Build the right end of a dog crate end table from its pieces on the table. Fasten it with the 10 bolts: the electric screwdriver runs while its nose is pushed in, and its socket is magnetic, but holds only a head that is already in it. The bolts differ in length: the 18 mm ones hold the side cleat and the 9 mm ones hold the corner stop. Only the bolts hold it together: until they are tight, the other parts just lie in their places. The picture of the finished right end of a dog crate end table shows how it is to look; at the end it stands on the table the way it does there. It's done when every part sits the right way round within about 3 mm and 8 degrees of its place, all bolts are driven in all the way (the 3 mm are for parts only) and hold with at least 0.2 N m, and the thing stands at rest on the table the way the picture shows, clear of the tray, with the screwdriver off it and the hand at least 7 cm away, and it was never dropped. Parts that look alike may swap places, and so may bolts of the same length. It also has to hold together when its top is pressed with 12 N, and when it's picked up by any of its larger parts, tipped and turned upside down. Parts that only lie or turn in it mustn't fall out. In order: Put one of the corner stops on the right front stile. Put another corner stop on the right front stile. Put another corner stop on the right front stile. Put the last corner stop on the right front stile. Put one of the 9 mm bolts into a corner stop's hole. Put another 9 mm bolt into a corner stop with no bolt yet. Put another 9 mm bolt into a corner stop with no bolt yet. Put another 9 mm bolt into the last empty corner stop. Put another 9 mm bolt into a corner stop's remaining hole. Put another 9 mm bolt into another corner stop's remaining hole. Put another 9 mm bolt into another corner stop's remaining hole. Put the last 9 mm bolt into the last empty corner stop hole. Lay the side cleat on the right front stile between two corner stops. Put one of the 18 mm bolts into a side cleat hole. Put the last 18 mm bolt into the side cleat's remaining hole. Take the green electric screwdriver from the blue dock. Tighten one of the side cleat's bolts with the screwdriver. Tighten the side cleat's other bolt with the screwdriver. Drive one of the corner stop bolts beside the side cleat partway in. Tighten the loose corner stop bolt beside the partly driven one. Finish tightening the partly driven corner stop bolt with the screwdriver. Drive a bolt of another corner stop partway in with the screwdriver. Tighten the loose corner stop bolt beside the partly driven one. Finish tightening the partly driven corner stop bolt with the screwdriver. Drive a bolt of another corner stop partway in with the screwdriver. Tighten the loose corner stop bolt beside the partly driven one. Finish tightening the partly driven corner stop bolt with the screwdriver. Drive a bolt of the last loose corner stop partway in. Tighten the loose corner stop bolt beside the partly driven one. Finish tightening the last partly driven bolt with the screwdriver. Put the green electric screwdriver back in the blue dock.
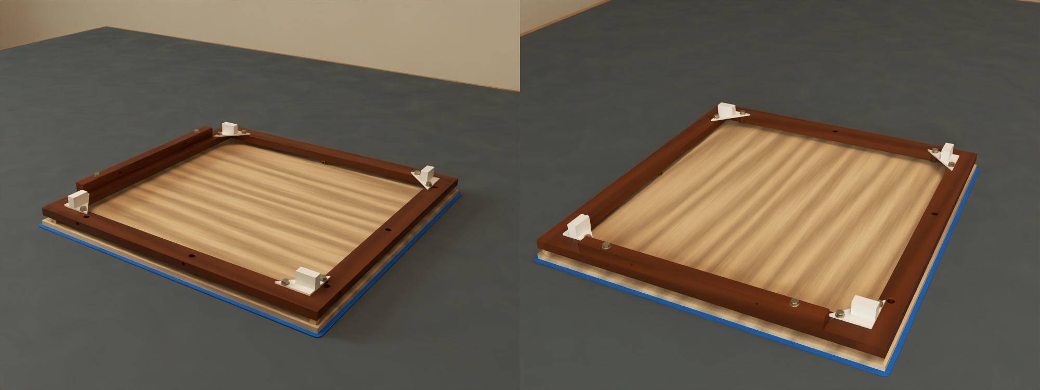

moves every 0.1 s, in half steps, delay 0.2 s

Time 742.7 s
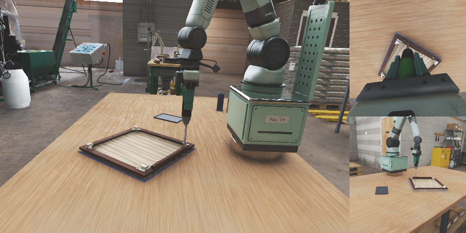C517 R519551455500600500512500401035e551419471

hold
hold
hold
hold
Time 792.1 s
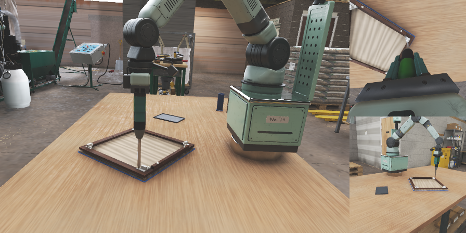C517 R483550415500600500512500401035e532437450

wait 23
R500500500
R500502500
R500504500
R500504500
hold
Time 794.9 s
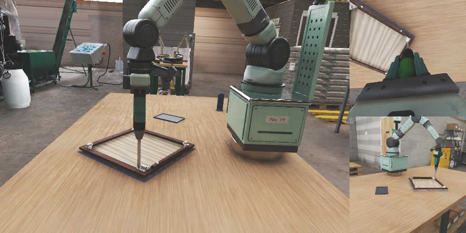C517 R483551415500600500512500401035e532437450

R500502500
R500500503
R498500504
R498500504
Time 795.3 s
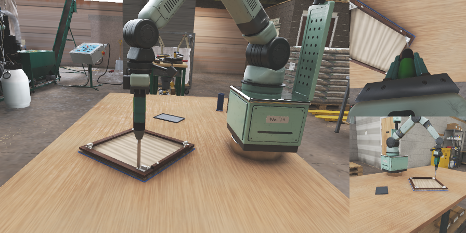C517 R483551415500600500512500401035e532437450

R497498503
R497500500
R497500497
R499500496
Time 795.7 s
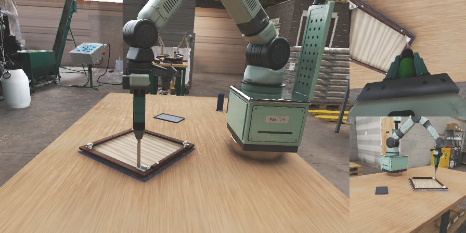C517 R482551415500600500512500401035e532437450

R502500496
R503500497
R504498499
hold
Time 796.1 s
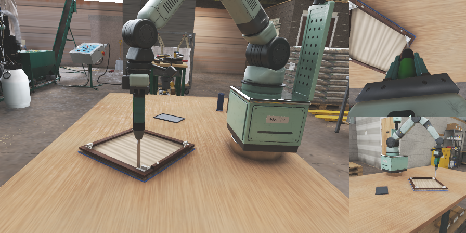C517 R482551415500600501512501401035e532438450

R501498504
R500500506
R498500504
R497502503
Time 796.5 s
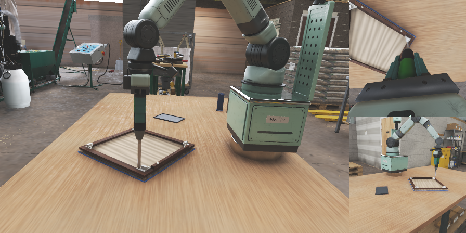C517 R483551415500600500512500401035e532437450

R497500500
hold
R500500497
hold
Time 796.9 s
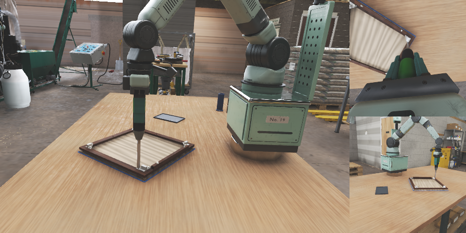C517 R482551415500600499512499401035e532437450

R501500499
hold
hold
hold
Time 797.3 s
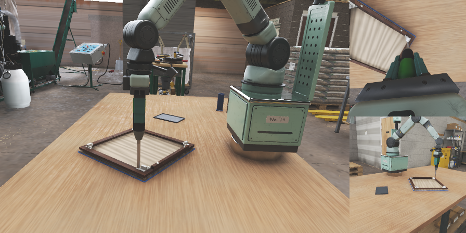C517 R482551415500600500512500401035e532437450

hold
Re506500489
hold
hold
hold
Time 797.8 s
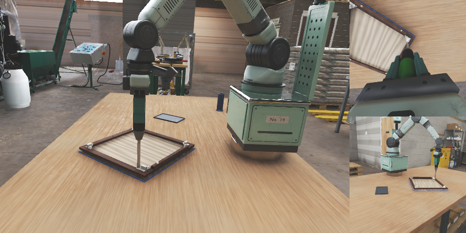C517 R482551415500600500512500401035e532437449

hold
hold
hold
hold
hold
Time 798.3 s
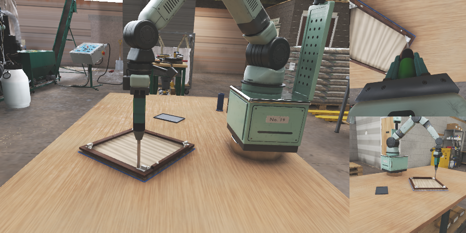C517 R482551415500600500512500401035e533437448

hold
hold
hold
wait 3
R500502500
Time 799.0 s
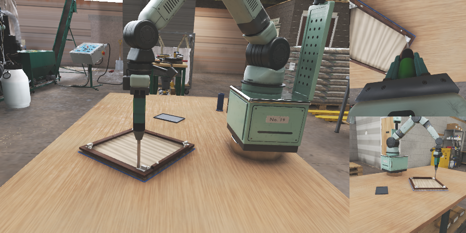C517 R482551415500600500512500401035e533437448

R501504501
R501506501
R501508501
R501508501
R501508501
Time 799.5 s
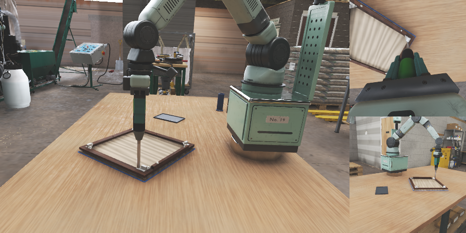C517 R483552415500600500512500401035e533437448

R501508501
hold
hold
hold
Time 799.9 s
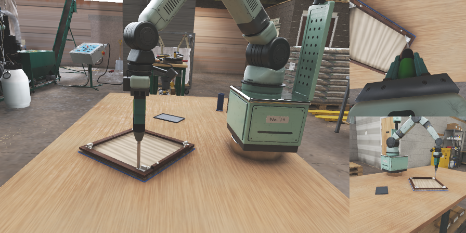C517 R483552415500600500512500401035e532438448

hold
hold
hold
hold
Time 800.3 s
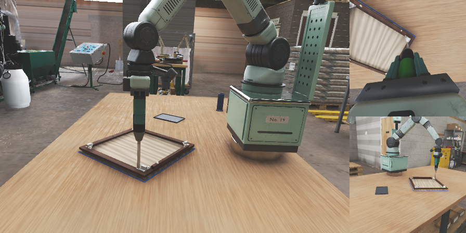C517 R483552415500600500512500401035e532438448

hold
hold
hold
hold
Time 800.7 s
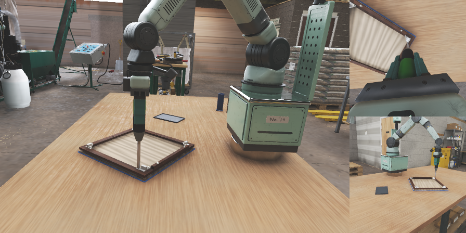C517 R483552415500600500512500401035e532438448

R501504501
R501500501
R501498501
hold
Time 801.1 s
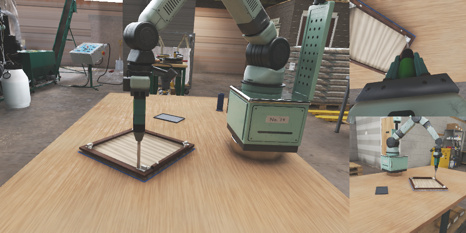C517 R483552415500600500512500401035e532438448

R500500500
hold
hold
hold
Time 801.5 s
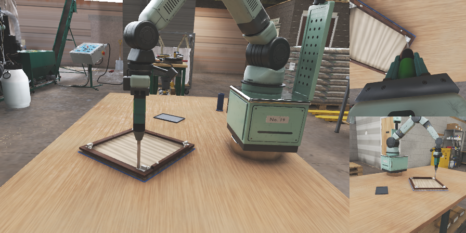C517 R483552415500600500512500401035e533437448

hold
hold
hold
hold
hold
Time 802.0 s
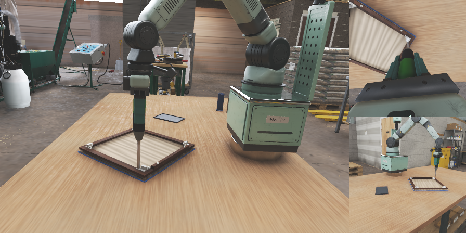C517 R483552415500600500512500401035e533437448

hold
hold
hold
hold
hold
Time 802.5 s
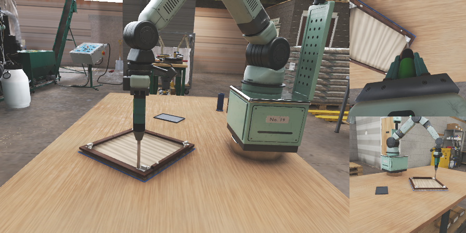C517 R482552415500600500512500401035e533437448

hold
hold
hold
hold
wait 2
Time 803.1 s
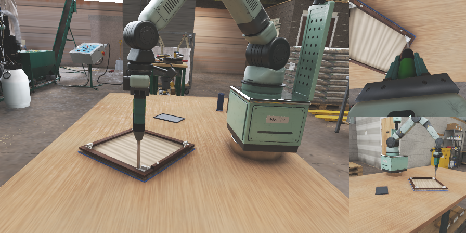C517 R482552415500600500512500401035e533437448

hold
hold
hold
hold
hold
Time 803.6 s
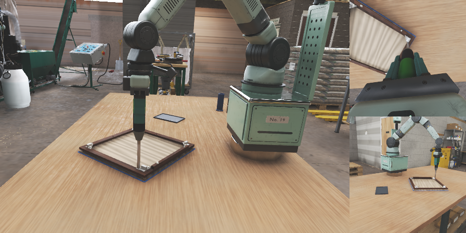C517 R482552415500600500512500401035e533437448

hold
hold
hold
hold
R500504500
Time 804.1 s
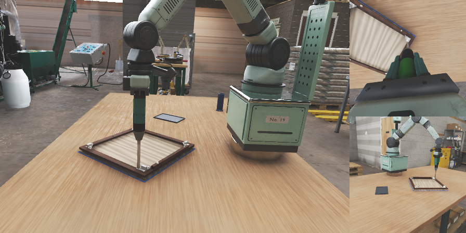C517 R482552415500600500512500401035e533437448

hold
R500506500
R500506500
R501506499
R501506499
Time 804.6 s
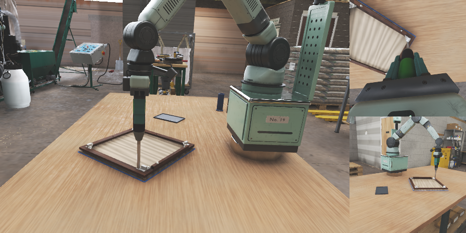C517 R482552415500600500512500401035e532438448

hold
R501506501
R501508501
hold
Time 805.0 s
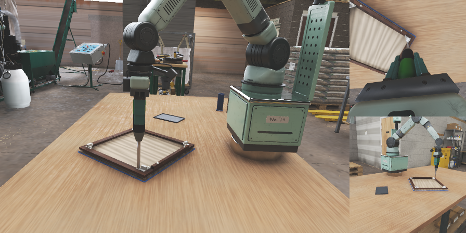C517 R482553415500600500512500401035e532438448

hold
hold
hold
hold
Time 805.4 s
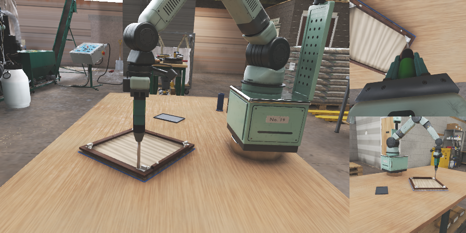C517 R483553415500600500512500401035e532438448

hold
hold
hold
hold
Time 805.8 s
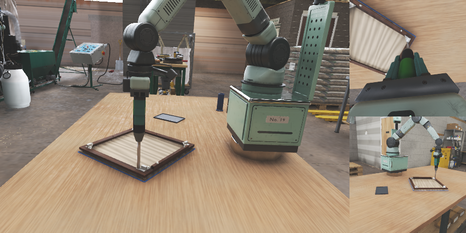C517 R483553415500600500512500401035e532438448

hold
hold
hold
hold
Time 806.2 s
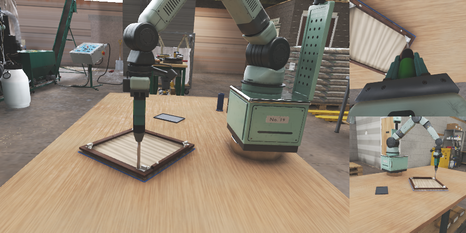C517 R483553415500600500512500401035e532438448

hold
hold
hold
hold
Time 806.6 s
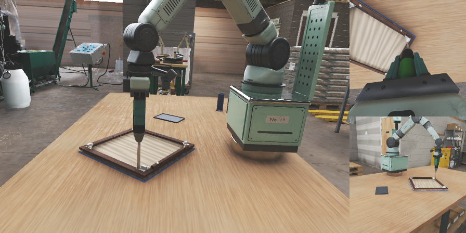C517 R482553415500600500513500401035e532438448

hold
hold
hold
hold
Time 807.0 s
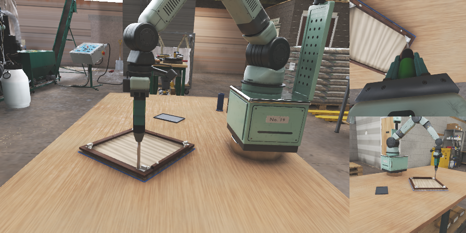C517 R482553415500600500513500401035e532438448

hold
hold
hold
hold
hold
